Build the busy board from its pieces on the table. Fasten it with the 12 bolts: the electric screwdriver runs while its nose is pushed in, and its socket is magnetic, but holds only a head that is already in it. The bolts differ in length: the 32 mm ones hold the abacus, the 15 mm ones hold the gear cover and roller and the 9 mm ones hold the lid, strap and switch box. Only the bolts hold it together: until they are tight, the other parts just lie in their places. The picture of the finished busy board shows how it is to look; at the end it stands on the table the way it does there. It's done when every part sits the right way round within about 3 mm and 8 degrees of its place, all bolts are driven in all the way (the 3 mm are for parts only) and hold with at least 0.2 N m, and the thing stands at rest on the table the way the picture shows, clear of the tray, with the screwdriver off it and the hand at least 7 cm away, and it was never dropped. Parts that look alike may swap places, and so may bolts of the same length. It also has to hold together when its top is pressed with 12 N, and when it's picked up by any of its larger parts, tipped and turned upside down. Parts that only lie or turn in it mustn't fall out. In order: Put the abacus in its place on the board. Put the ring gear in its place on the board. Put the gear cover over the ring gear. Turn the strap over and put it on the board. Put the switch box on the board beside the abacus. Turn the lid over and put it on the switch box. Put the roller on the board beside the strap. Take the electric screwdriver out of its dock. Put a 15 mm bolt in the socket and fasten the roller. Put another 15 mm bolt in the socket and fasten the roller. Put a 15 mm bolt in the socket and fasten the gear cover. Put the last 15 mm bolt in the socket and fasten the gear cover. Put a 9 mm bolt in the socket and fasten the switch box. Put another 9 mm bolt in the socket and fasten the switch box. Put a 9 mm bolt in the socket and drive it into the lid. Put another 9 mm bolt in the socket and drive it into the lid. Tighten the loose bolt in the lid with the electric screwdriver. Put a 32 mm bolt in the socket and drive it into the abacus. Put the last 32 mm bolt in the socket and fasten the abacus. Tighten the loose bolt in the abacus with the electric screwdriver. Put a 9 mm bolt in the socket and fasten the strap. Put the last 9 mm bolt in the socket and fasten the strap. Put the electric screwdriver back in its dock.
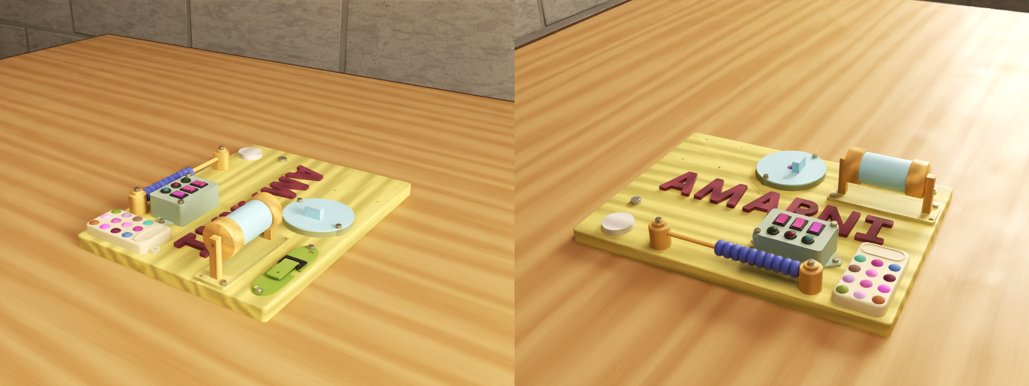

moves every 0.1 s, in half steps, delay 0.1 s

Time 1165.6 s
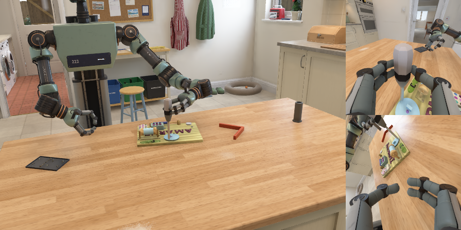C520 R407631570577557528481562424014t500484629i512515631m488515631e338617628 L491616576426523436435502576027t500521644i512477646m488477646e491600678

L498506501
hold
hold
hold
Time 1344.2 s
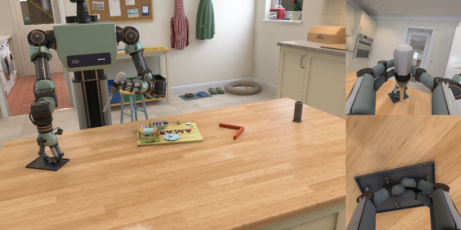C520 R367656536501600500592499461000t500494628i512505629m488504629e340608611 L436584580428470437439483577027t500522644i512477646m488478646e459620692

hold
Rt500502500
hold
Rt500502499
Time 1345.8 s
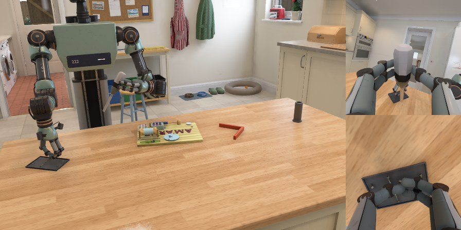C520 R369650538505600501589496454000t500495628i512505630m488504630e340608611 L436584580428470437439483577027t500522644i512477646m488478646e459620692

R542474538515552473500
R544476539520552472500
R546474537524552473500
R546474537528552474500
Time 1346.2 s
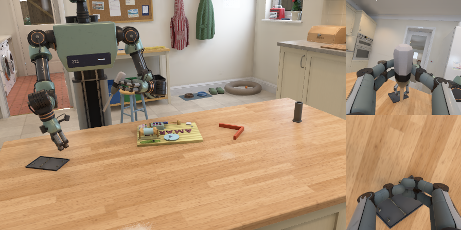C520 R378644545525597506564488424000t500495628i512505630m488504630e338611615 L436584581428470437439483577027t500522644i512477646m488478646e459620692

R544476537529550477500
R542478538531550477500
R544478539535546478500
R544476539539546477500
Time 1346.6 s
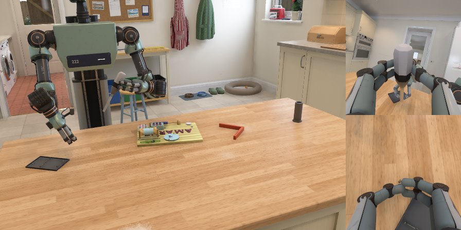C520 R388639553545588512528499404000t500495628i512505630m488504630e337613618 L436584580428470437439483577027t500522644i512477646m488478646e459620692

R544476537543544480500
R544476537544540481500
R544478539546536483500
R542478538550536484500
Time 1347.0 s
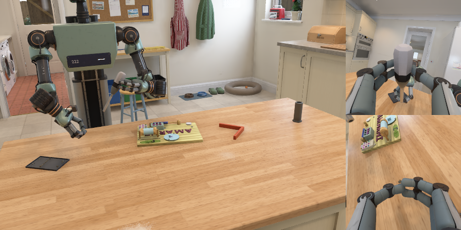C520 R398634561563575520498527404000t500495628i512505630m488504630e337615622 L436584580428470437439483577027t500522644i512477646m488478646e459620692

R538480535547532486500
R532484529539524488500
R522488520525516492500
R508496510
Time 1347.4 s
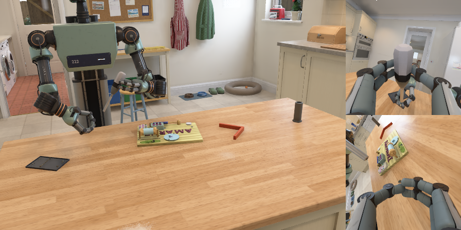C520 R407630568576560527482559421000t500495628i512504630m488504630e338616626 L436584581428470437439483577027t500522644i512477646m488478646e459620692

R501498504502500499500
hold
hold
hold
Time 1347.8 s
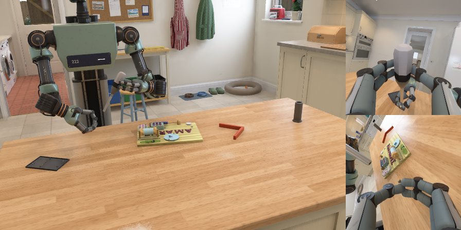C520 R408630569577557528481563424000t500495628i512504630m488504630e339617627 L436584580428470437439483577027t500522644i512477646m488478646e459620692

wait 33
Li500527489
hold
hold
hold
hold
hold
hold
hold
hold
hold
hold
hold
hold
hold
hold
hold
hold
hold
hold
hold
hold
hold
L498498501498502499500
L491508495494508498500
L482520489490516497500
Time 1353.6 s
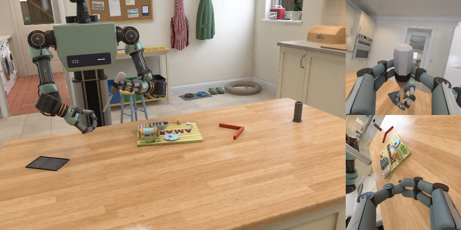C520 R408630569577557528481562424000t500495628i512504630m488504630e339617627 L436585580427470438440484578027t500522644i512477647m488478646e459620691

L475530485486522496500
L471532484486524496500
L476526489490516497500
L483520495494508498500
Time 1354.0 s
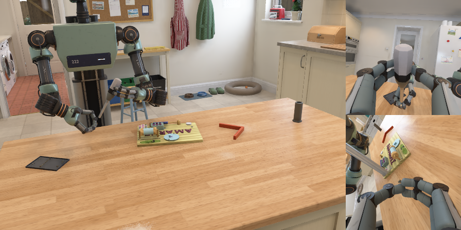C520 R408630569577557528481562424000t500495628i512504630m488504630e339617627 L431592577418466453453492588027t500522644i512477647m488478646e455620680

L490510499
hold
hold
hold
hold
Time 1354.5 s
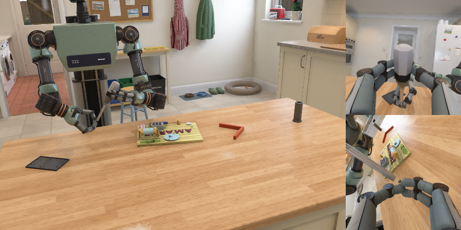C520 R408630569577557528481562424000t500495628i512504630m488504630e339617627 L429594577417466455454494589027t500522644i512477647m488478646e453620677

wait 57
L499498504
L501500504
L501502504
L499502502
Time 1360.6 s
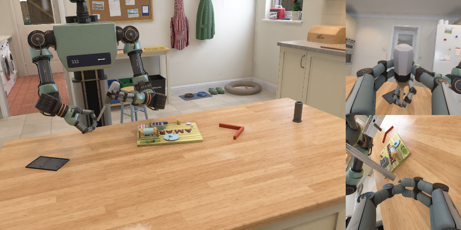C520 R408630569577557528481562424000t500495628i512504630m488504630e339617627 L430594577417466455454494589027t500522644i512477647m488478646e453620678

L499502502
hold
L497500503
L496502501
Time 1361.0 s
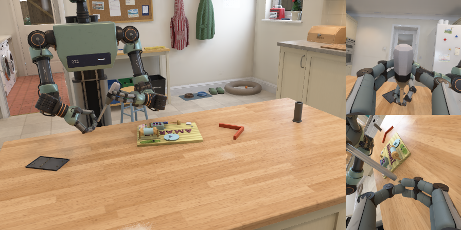C520 R408630569577557528481562424000t500495628i512504630m488504630e339617627 L430595577417466455454494589027t500522644i512477647m488478646e453620678

L496502501
L496500501
L496500501
L498502501
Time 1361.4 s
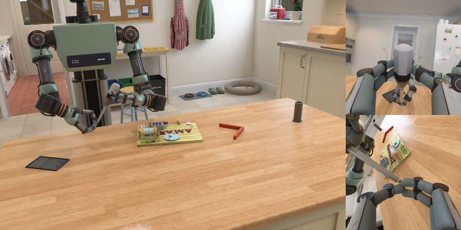C520 R408630569577557528481562424000t500495628i512504630m488504630e339617627 L429596577417466455454494589027t500522644i512477647m488478646e452620678

L498500501
L498500501
L496500501i500526490
hold
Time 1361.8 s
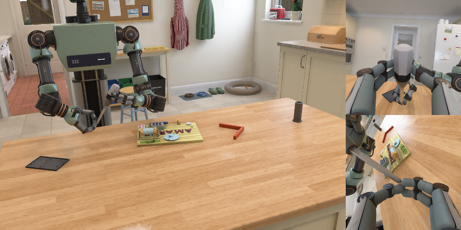C520 R408630569577557528481562424000t500495628i512505630m488504630e339617627 L429597577417466455454494589027t500522644i512477646m488478646e452620678

L498500501
R499496502 L498500501
hold
hold
